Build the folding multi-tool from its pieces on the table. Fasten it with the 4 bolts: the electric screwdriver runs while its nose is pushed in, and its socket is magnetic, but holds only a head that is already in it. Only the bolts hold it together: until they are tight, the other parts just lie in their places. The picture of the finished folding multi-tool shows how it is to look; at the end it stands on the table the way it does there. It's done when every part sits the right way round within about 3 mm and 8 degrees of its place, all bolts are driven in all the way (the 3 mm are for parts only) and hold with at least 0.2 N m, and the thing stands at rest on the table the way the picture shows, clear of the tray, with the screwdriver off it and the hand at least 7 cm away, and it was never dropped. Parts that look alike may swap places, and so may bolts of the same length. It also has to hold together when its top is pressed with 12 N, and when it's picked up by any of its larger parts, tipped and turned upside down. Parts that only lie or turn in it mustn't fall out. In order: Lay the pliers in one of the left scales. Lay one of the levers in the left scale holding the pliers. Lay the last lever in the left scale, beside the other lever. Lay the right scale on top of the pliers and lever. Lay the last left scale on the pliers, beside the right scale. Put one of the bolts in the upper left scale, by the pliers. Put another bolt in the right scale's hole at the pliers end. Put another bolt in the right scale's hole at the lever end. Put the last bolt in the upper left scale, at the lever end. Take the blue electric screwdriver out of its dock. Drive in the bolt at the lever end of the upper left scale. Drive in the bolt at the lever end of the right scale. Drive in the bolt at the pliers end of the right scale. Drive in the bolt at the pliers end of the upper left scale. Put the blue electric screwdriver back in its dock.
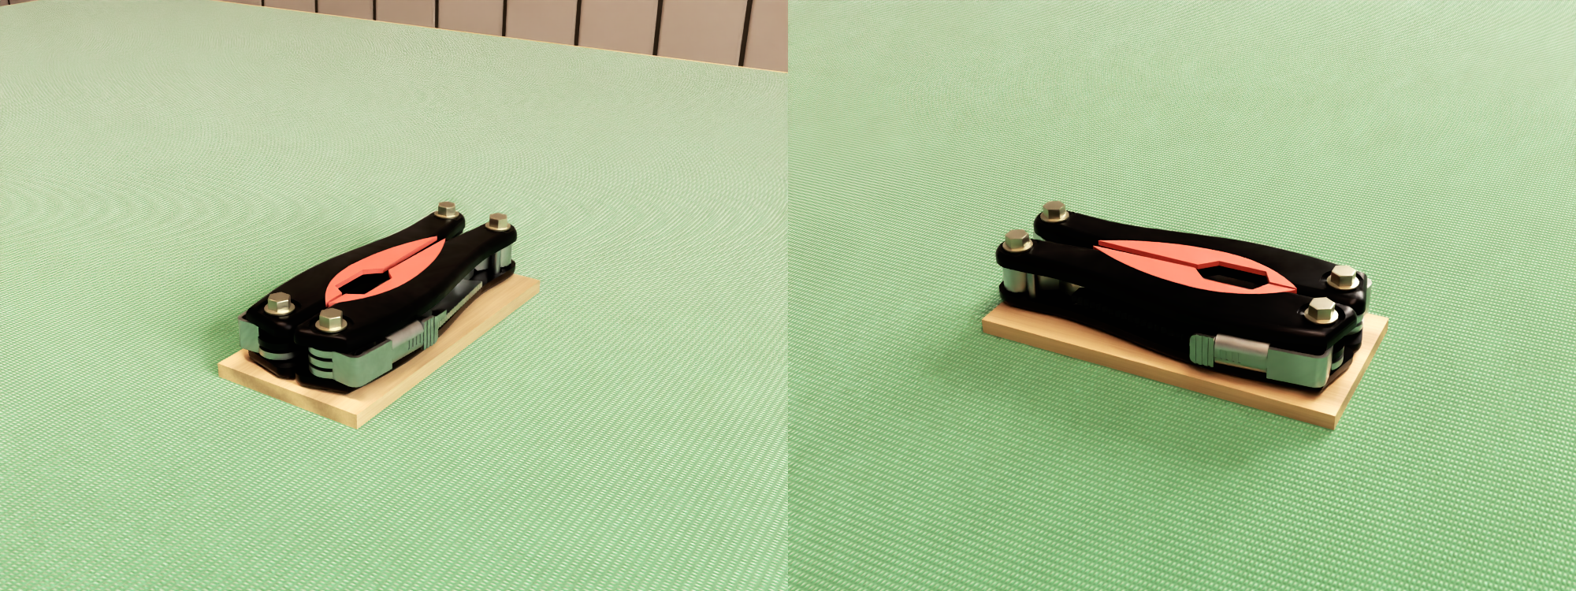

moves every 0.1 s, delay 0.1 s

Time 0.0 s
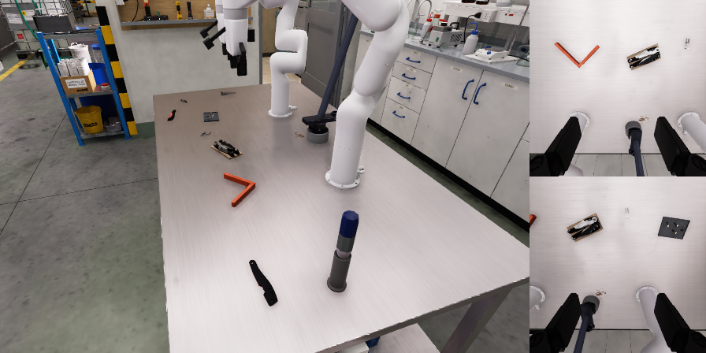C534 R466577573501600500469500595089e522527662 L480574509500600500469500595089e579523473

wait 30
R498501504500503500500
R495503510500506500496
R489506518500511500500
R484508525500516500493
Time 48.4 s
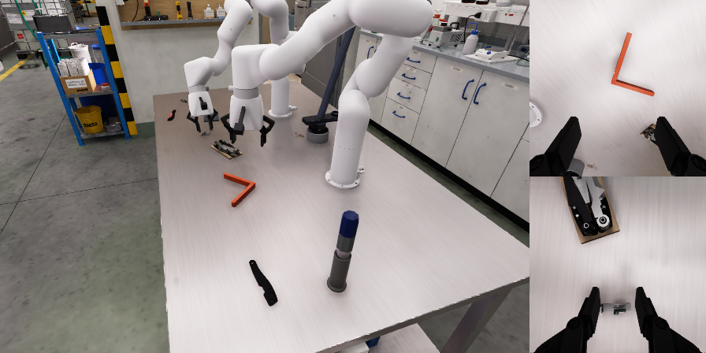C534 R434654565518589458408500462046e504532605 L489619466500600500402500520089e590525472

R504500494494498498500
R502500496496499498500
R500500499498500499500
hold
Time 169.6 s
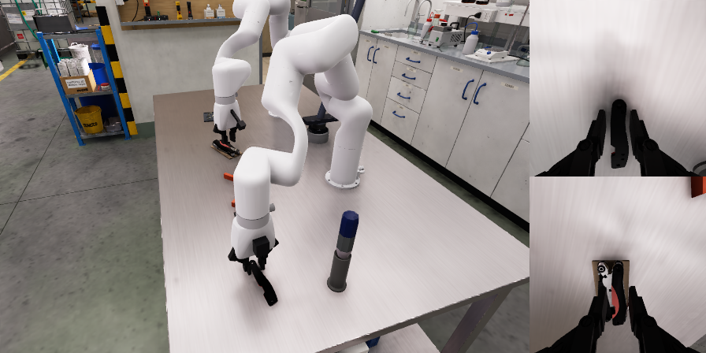C534 R466645523501600500424501435028e509531603 L496660376500600500591500542031e534539454

hold
hold
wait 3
L500501500
hold
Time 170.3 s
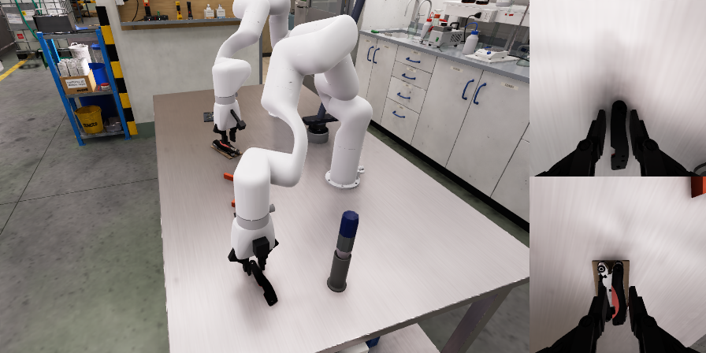C534 R466645523501600500424501435028e509531603 L496660376500600500591500542031e534539454

L501502500
hold
L500502500
hold
hold
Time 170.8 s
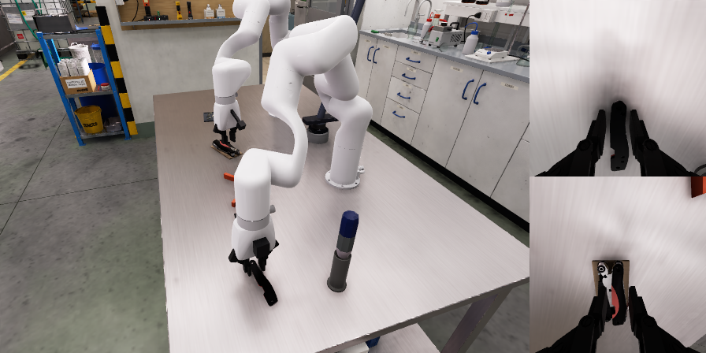C534 R466645523501600500424501435028e509531603 L496661376500600500591500542031e534540454

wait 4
L500502500500500500490
L500502500500500500490
L500502501500500500469
hold
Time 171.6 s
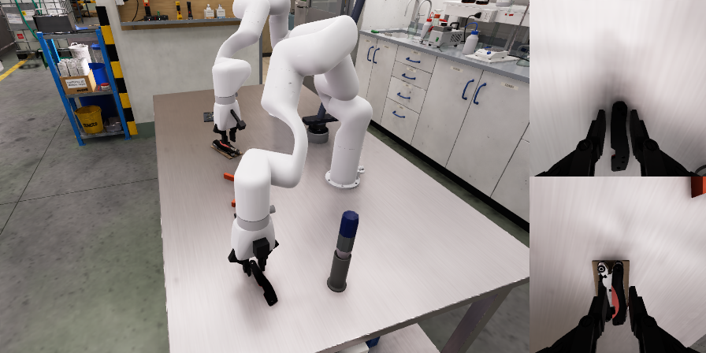C534 R466645523501600500424501435028e509531603 L496661376500600500591500542030e534540454

L500502500
hold
hold
hold
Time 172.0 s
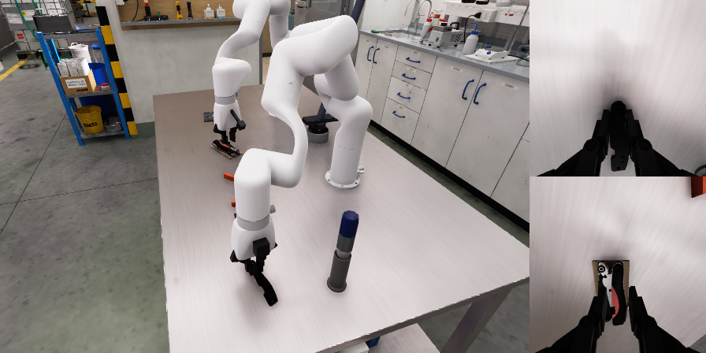C534 R466645523501600500424501435028e509531603 L496661376500600500591500542020e534540454

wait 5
L500501500
L501500501
L501497501
L501491501
L499485499
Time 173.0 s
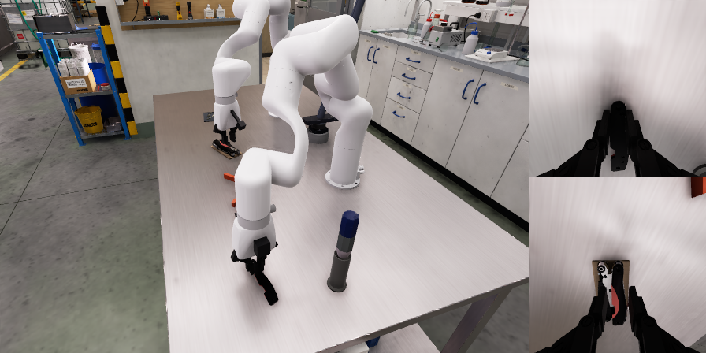C534 R466645523501600500424501435028e509531603 L496660377500600500591500542020e534539454

L499481499
L500481500
L500484500
L500490500
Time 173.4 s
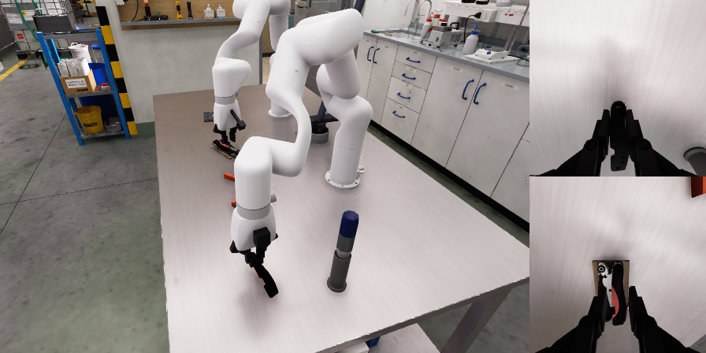C534 R466645523501600500424501435028e509531603 L496652376500600499591501542020e537536456

L500495500
hold
hold
hold
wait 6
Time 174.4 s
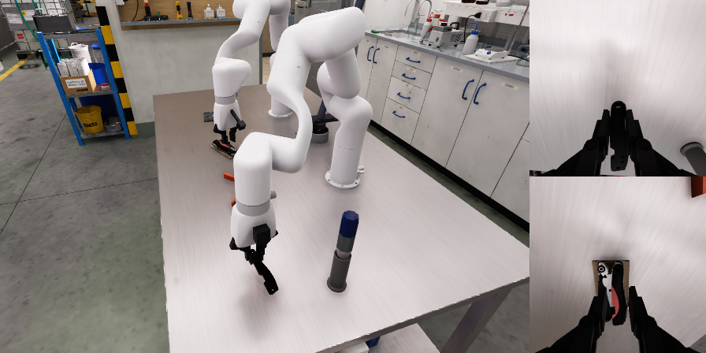C534 R466645523501600500424501435028e509531603 L496650377500600500591500542020e539535457

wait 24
L499499501
L498496506502499500500
L495491513505498500500
L492487520509497501500
L489482528513496501500
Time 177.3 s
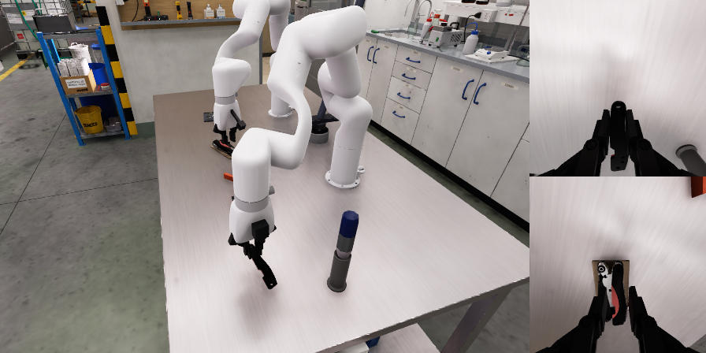C534 R466645523501600500424501435028e509531603 L495648380500600505590498544020e540535458

L486476535516495501500
L483472539518495501500
L483472541519494501500
L484473542519494500500
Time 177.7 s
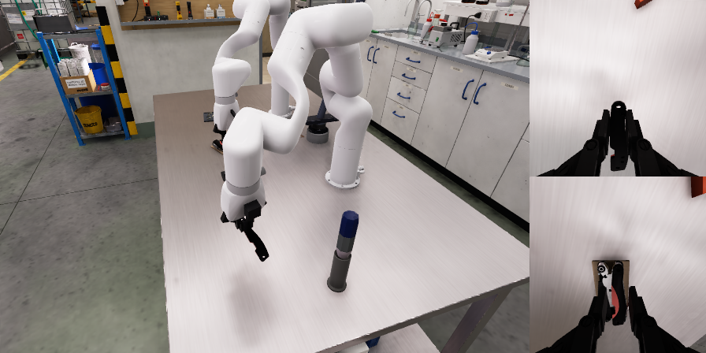C534 R466645523501600500424501435028e509531603 L488638396496596527586489549020e543532459

L484473542519495500500
L482472544520495500500
L482473544520495499500
R500498500499501500500 L482473545521495499500
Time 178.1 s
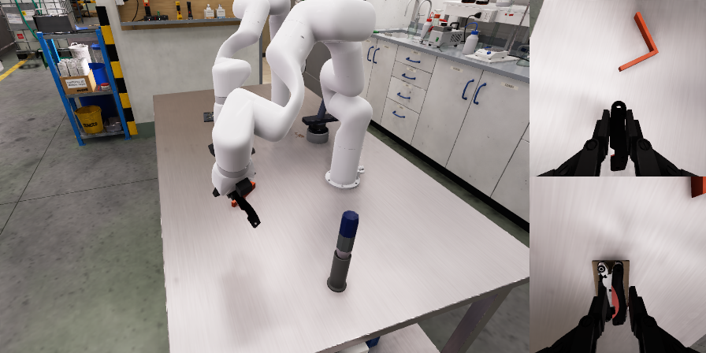C534 R466645523501600500424501435028e509531603 L481626414493585552582475552020e545531460

R499493500498503498500 L482475547521495498500
R498486499496506496500 L482477548522495498500
R497476498493511493500 L482476550523496498500
R497468497490515490500 L483475548523495498500
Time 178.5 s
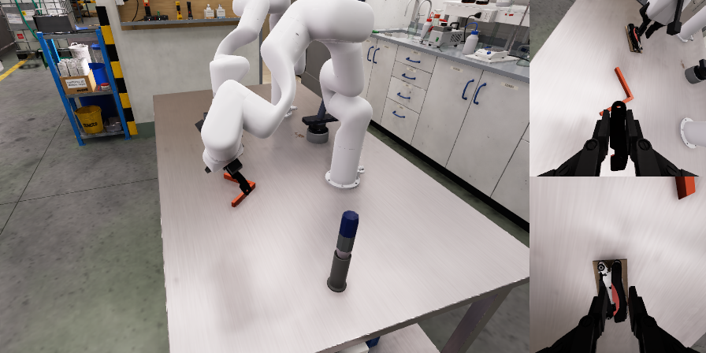C534 R466641523505600495420501441028e509530606 L473615435491565575577457547020e544531460

R494462498489519488500 L483474546522496497500
R493459498488521485504 L483477546521497497500
R491454497487523481500 L482480547521497497500
R490450496487525477500 L482481548522497496500
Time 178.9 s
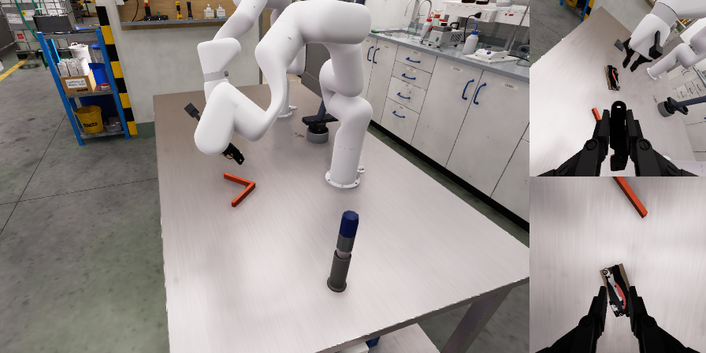C534 R463624522520595474407510466028e510527615 L466605455488540591573441535020e543532461

R490450496488525474500 L482482549522498496500
R490451495489524472500 L483483550523498496500
R490455496490523470500 L483484550523499496500
R493460495491520470500 L483486546521499496500
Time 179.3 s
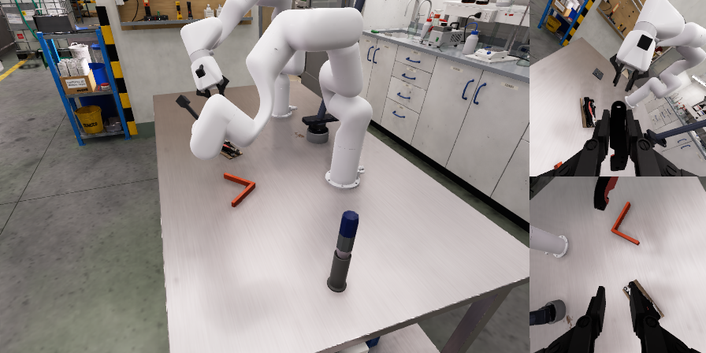C534 R459602520539576448410544497032e510525621 L458597477487509599568428515020e540533462

R494470494493516473500 L485487541518500497500
R498479491494512478503 L487488534515500497500
R502492488496507485500 L491492522511499498500
R505501486498504491500 L494495513507499499500
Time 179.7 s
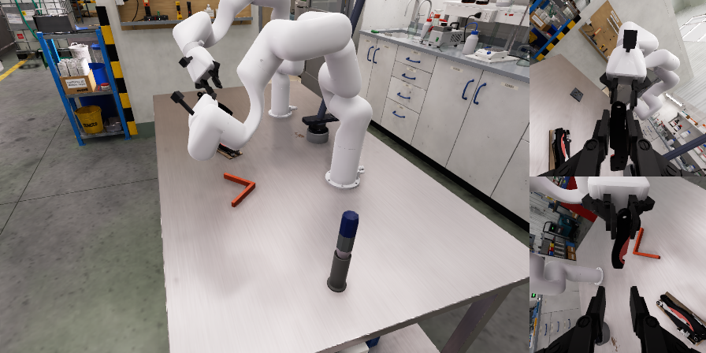C534 R457590517549554432432572509032e508525621 L452591493487485598564424497020e536535463

R508508486 L497498505
R508508488499501499495
R508509490 L500500500
R507507492
